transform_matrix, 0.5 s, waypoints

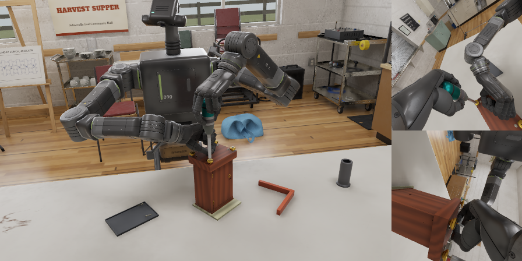R 475 86 202, 37 78 -50, -91 42 -1, 0, tips 17 37 106, 18 57 108, 6 44 74, -10 40 66, -21 39 59. L 530 57 338, 3 -4 -100, -50 86 -5, 28, tips 16 -27 124, 24 -69 125, 7 -70 125, -11 -42 56, -22 -42 51. Base. Camera 1331 -71 654, -91 10 -40, 13 99 -5
right matrix: -0.205 -0.908 0.365 0.475 -0.458 0.419 0.784 0.086 -0.865 -0.007 -0.502 0.202; gripper: 0.000; thumb: 0.017 0.037 0.106; index: 0.018 0.057 0.108; middle: 0.006 0.044 0.074; ring: -0.010 0.040 0.066; little: -0.021 0.039 0.059
left matrix: -0.866 -0.500 0.026 0.530 -0.501 0.865 -0.037 0.057 -0.004 -0.045 -0.999 0.338; gripper: 0.028; thumb: 0.016 -0.027 0.124; index: 0.024 -0.069 0.125; middle: 0.007 -0.070 0.125; ring: -0.011 -0.042 0.056; little: -0.022 -0.042 0.051
base: 0.000 0.000 0.000

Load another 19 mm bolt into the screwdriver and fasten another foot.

right thumb: 0.018 0.038 0.106; index: 0.019 0.056 0.107; middle: 0.006 0.044 0.073
left matrix: -0.866 -0.500 0.026 0.530 -0.501 0.865 -0.038 0.057 -0.003 -0.046 -0.999 0.343; gripper: 0.012; thumb: 0.018 -0.042 0.120; index: 0.023 -0.061 0.123; middle: 0.007 -0.062 0.122; ring: -0.011 -0.043 0.056; little: -0.021 -0.041 0.052
